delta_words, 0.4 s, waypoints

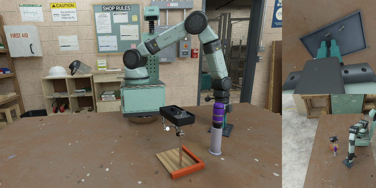R 421 373 745, 6 99 -8, -78 -1 -62, 12. Camera 391, -1 24 97, 100 4 0

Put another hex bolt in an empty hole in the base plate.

R right 1 down 2 near 1
